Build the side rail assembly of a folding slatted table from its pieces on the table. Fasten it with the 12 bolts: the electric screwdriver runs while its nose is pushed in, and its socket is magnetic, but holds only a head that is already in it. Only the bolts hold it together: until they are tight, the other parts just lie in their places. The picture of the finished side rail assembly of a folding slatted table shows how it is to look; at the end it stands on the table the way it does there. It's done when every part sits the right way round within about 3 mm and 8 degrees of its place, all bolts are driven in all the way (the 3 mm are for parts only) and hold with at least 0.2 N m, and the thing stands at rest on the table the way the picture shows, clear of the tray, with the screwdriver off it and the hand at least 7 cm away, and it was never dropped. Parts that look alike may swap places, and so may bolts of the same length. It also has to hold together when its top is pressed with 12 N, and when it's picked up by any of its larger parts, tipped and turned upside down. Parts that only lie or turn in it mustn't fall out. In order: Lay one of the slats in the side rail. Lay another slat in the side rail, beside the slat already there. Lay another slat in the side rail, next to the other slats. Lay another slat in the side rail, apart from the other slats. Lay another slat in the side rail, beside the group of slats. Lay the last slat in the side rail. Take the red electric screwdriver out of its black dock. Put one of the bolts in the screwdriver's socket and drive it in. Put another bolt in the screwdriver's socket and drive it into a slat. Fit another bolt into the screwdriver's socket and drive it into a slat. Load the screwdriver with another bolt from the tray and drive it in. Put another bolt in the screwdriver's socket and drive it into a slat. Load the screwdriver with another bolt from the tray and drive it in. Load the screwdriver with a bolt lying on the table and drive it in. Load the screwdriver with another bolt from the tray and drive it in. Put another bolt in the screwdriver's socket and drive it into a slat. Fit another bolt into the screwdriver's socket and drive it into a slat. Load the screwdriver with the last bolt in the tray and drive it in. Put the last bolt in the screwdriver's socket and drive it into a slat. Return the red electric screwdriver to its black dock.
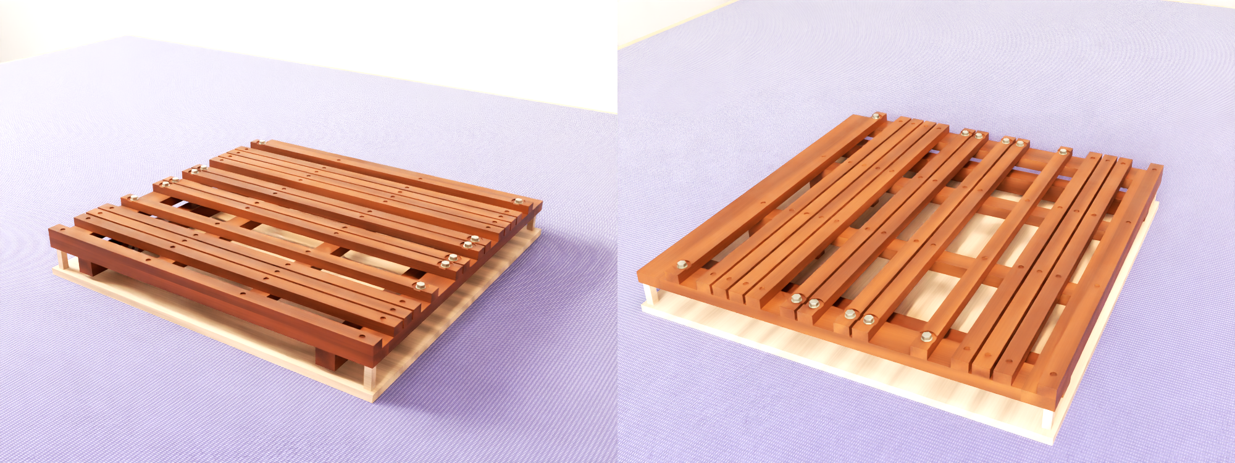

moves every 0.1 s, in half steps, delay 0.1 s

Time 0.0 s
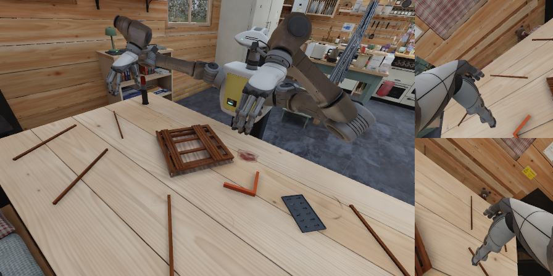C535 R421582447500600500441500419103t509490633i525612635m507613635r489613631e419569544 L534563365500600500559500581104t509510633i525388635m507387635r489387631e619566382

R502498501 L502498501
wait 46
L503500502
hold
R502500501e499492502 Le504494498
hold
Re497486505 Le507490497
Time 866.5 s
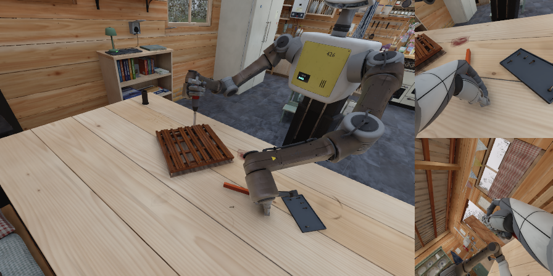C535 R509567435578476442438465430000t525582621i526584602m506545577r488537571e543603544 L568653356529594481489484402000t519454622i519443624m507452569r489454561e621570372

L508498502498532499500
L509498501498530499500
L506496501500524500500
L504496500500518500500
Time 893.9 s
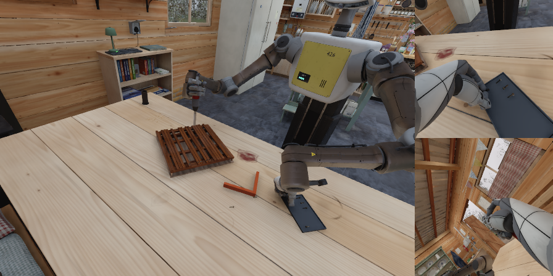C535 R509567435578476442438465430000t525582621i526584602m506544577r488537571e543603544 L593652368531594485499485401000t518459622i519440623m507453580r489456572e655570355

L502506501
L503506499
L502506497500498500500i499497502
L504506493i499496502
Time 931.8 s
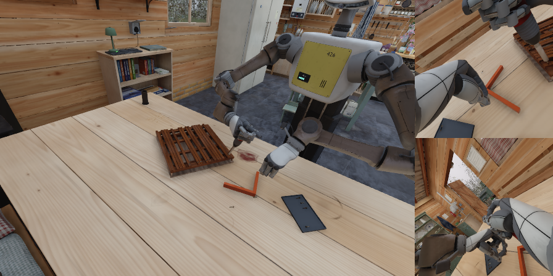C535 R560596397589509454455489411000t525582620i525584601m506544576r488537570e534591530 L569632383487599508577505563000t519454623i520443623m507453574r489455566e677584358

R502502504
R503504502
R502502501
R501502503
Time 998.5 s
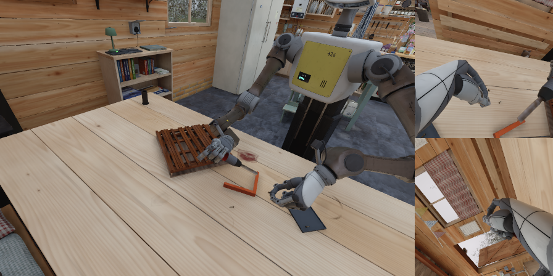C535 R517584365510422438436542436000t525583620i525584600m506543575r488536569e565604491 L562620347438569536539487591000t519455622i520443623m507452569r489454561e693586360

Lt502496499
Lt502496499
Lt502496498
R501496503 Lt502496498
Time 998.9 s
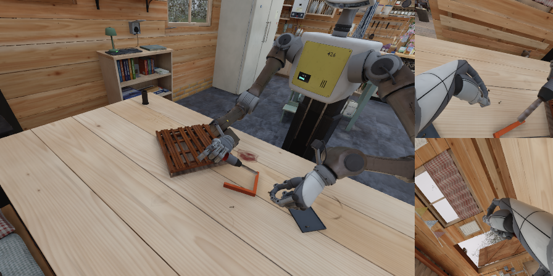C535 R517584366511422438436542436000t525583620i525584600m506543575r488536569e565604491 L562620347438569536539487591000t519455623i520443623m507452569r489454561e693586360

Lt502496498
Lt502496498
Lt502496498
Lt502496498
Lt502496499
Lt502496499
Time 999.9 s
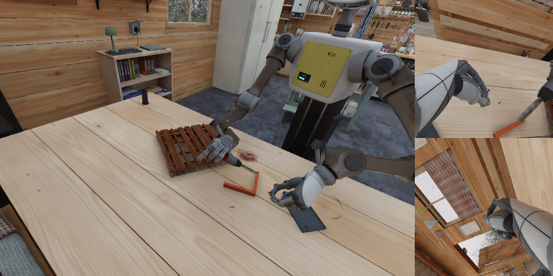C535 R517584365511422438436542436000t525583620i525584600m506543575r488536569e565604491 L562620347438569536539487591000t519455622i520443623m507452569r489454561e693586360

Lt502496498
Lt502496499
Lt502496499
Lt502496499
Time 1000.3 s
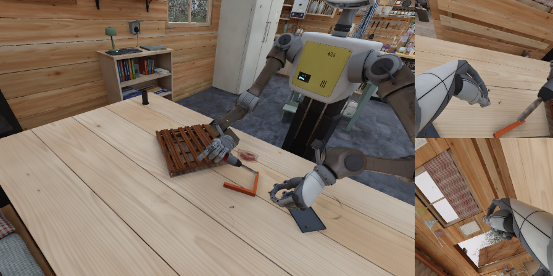C535 R517584365511422438436542436000t525583620i525584600m506543575r488536569e565604491 L562620347438569536539487591000t519455623i520443623m507452569r489454561e693586360

Lt502496498
L503498511t502496498
L501500522t502496498
L502502532t502496499
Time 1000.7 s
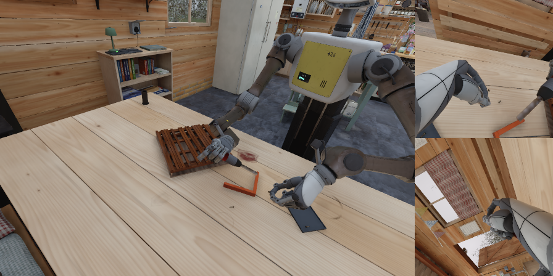C535 R517584365511422438436542436000t525583620i525584600m506543575r488536569e565604491 L562620349438569536539487591000t519455622i520443623m507452569r489454561e693587360

L501504538499500502500t502496499
L500506542t502496499
L499506548t502496498
L498504550501502503500t502496498
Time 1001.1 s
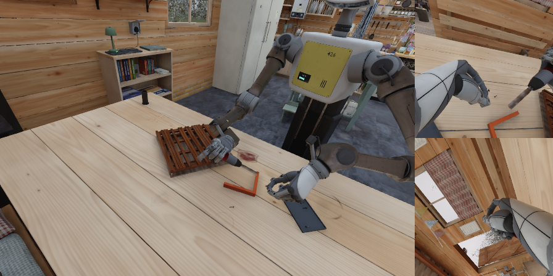C535 R517584365511422438436542436000t525583620i525584600m506543575r488536569e565604491 L562622357437569536539488591000t519455622i520443623m507452569r489454561e693592364

L498504550t502496498e492520514
L497504547t502496499
L495502544t502496499
L496502535t502496498
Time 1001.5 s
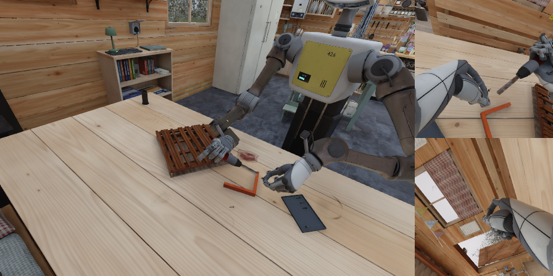C535 R517584365511422438436542436000t525583620i525584600m506543575r488536569e565604491 L561623367436568537540488591000t519455623i520443623m507452569r489454561e692596367

L498500527t502496498i500505498
L500498516t502496498
L500498507t503496498
Lt503495498i501504498
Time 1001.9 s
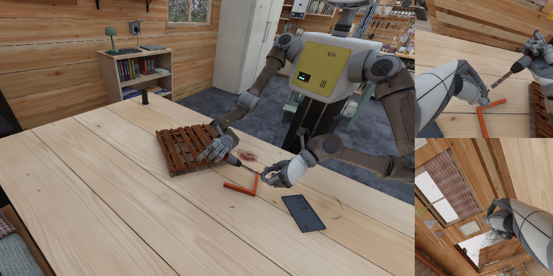C535 R517584365511422438436542436000t525583620i525584600m506543575r488536569e565604491 L560623370436568537540488591000t519455622i520444623m507452569r489454561e691598368

Lt503495498
L501498503t503495498
Lt503495498
Lt503496498
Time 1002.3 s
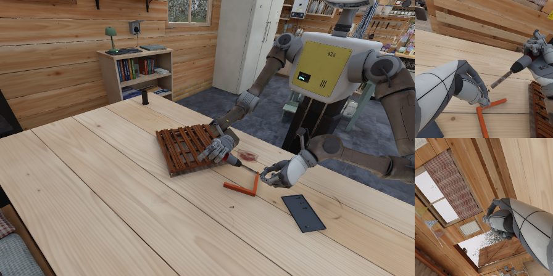C535 R517584365511422438436542436000t525583620i525584600m506543575r488536569e565604491 L560623370437568537540488591000t519455622i520444623m507452569r489454561e691598368

Lt503496498
Lt503496498
Lt503495499
Lt503495499
Lt503496498
Lt503496498
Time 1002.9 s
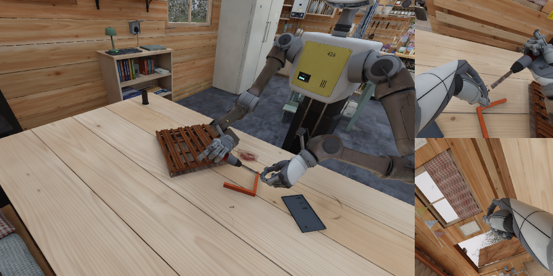C535 R517584365511422438436542436000t525583620i525584600m506543575r488536569e565604491 L560623370437568537540488591000t519455623i520443623m507452569r489454561e691598368

Lt503496498
Lt503496498
Lt503496498
Lt503496498
Lt503496498
Lt503496498
Lt503496498
L498496503t503493497i501506496
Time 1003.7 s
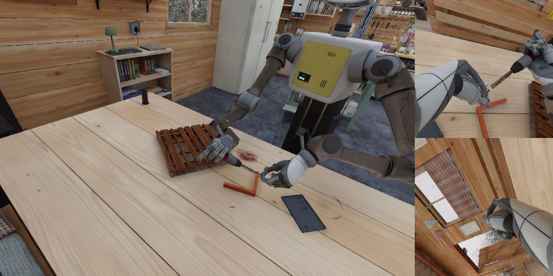C535 R517584365511422438436542436000t525583620i525584600m506543575r488536569e565604491 L560623370437568537540488591000t519455622i520444623m507452569r489454561e691598368

L495496504t503492497i501507496r500499499
L493496503499500502500t503492497m500500499
L493494503t503492497
L495492501t503492497
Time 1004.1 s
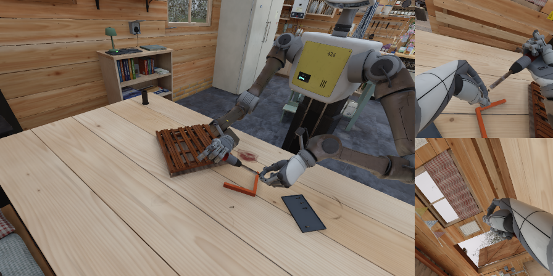C535 R517584365511422438436542436000t525583620i525584600m506543575r488536569e565604491 L559623370436568537540488591000t519455622i520443623m507452568r489453560e690598368

L496492502t503492497
L498494503t503492497
L498496503t503493497
Lt503493497
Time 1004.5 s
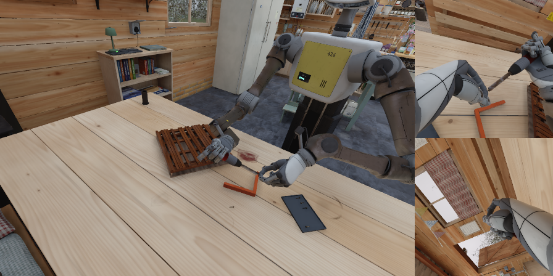C535 R517584365511422438436542436000t525583620i525584600m506543575r488536569e565604491 L558622370436568537540488591000t519455623i520443623m507452568r489453560e689598368

L497496501t503493497
Lt503492497
L497498501t503492497
L500498500500498500500t503492497
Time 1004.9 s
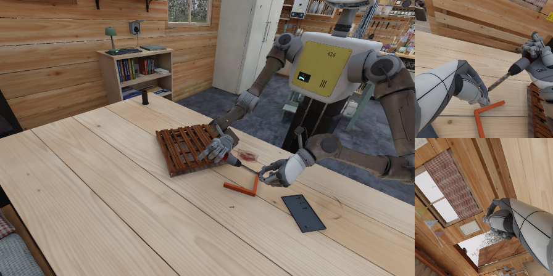C535 R517584365511422438436542436000t525583620i525584600m506543575r488537569e565604491 L558622369436567537540488591000t519455623i520443623m507452568r489453560e688598368

L499498502501494498500t503492497
L501498503505490496500t503492497
L500496504508486495500t503493496
L500496504509484493500t503493496e480506502
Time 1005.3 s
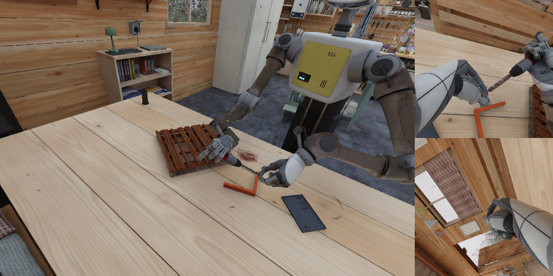C535 R517584365511422438436542436000t525583620i525584600m506543575r488537569e565604491 L558622369435568535534484593000t519455623i520443623m507452568r489453560e687600369

L500496507509482493500t503493496
L500496507509482493500t503492497
L500496507509484493500t503492497
R501496503499502497500 L500496504510488494500t503492497
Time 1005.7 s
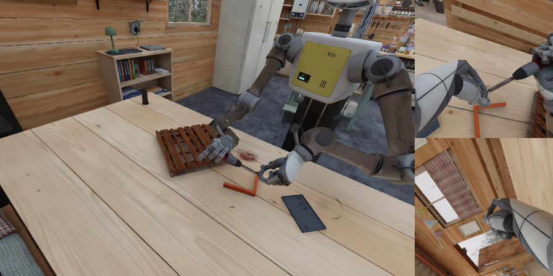C535 R517584365511422438436542436000t525583620i525584600m506543575r488537569e565604491 L558622370434568532522478595000t519455622i520444623m507452568r489453560e684601370

L500496504515494495500t503492497
L499496502516500496500t503492497
R502496504 L500498500518504497500t503492497
L498498499517508499500t503493497
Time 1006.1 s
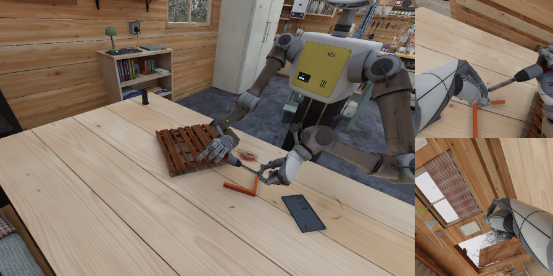C535 R517584365510422438435542436000t525583620i525584600m506543575r488536569e565604491 L558622370436566538519465592000t519455623i520443623m507452568r489453560e682600369

L500498500515510498500t503493497
L500496500515510498500t503493497e500478481
L500496500517508499500t503493497
L500498500516508500500t503492497
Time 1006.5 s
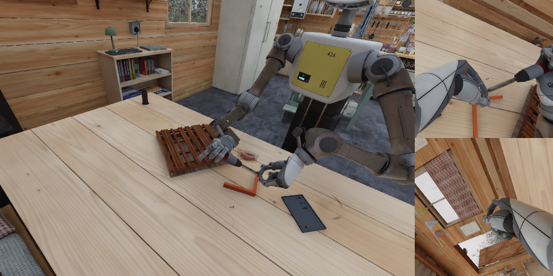C535 R517584366510422438435542436000t525583620i525584600m506543575r488536569e565605491 L558622370439561551524454585000t519455623i520443623m507452568r489453560e683597366

L500498500516510500500t503492497
L501498498517510499500t503493497
L501498498515508498500t503493496
L500498500515508498500t503493496
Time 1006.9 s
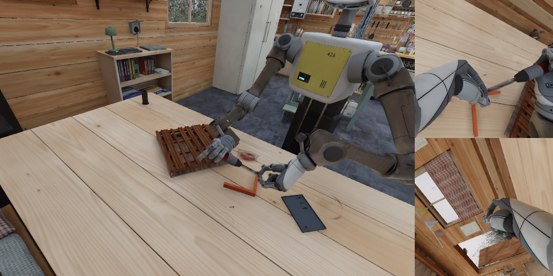C535 R517584365510422438435542436000t525583620i525584600m506543575r488536569e565605491 L558622370443555560529445578000t519455623i520443623m507452568r489453560e683594364

L499498502514510499500t503493497
L500500500516510500500t503492497
L500500500517508499500t503492497e490482489
L500498500517508499500t503492497
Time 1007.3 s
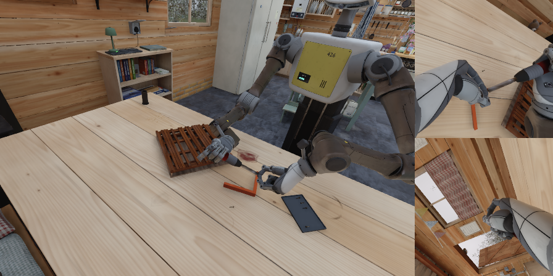C535 R517584365510422438435542436000t525583620i525584600m506543575r488536569e566605491 L558622370448546571534434567000t519455623i520443623m507452568r489453560e682591362

L500498500514510499500t503492497
L500498500514510499500t503492497
L500498500515508498500t503493497
L499500502517508499500t503493497i502508496
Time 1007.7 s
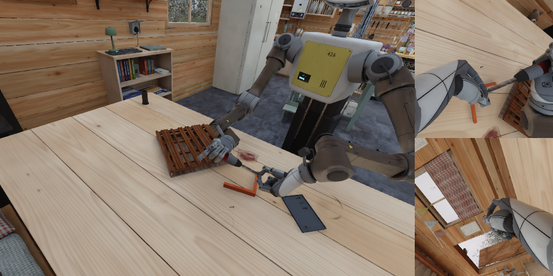C535 R517584365510422438435542436000t525583620i525584600m506543575r488536569e566604491 L558622370452539579537428558000t519455623i520443623m507452568r489453560e681589361

L499500502517508499500t503493497
L499500502515510498500t502493496
L502500501515510498500t503493496
L500500500516508500500t503493496
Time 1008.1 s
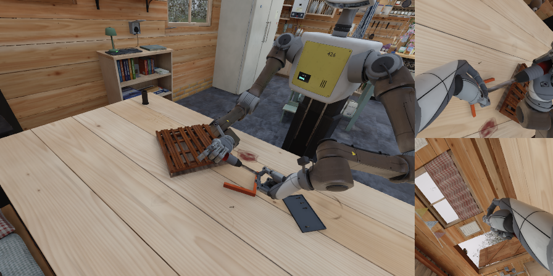C535 R517584365510422438436542436000t525583620i525584600m506543575r488536569e566604491 L558622371458529586540421546000t519455623i521444623m507452568r489453560e678588360

L500500500516508500500t503492497
L499498502514510499500t503492497
Rm500501496 L499498502515510498500t503492497
L499500502517508499500t503492496
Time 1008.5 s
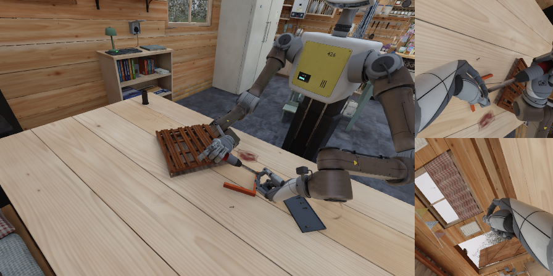C535 R517584365510422438436542436000t525583620i525584600m506543575r488536569e566604491 L558622371465517592542415532000t519455623i521444623m507452568r489453560e672589361

L501500503517508499500t503492496
L501500503514510499500t503492496
L499500502514510499500t503492496
L499498502513506498500t503492496
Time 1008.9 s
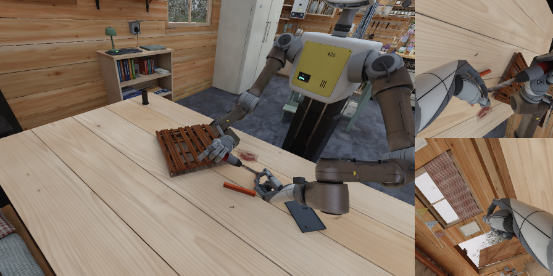C535 R517584365509422438436542436000t525583620i525584600m506543575r488536569e566604491 L558622371471506596544412518000t519455623i521444623m507452568r489453560e667589362

L501498503507504500500t503492496
Lt503492496
Lt503492496
Lt503492496
Lt503492497
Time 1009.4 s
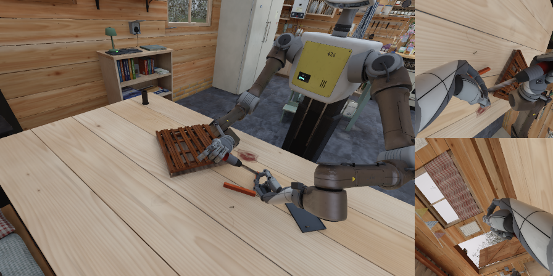C535 R517584366510422438436542436000t525583620i525584600m506543575r488536569e566604491 L558622371473502596544411515000t519455622i521444623m507452568r489453560e665589362

Lt503492497
Lt504493497i500507496
Lt503495498i500505497
L502498504t503496498i500504498
L504498505t502496498i500503498m500500501r500500501
L507498504t502497499m500500502r500501501
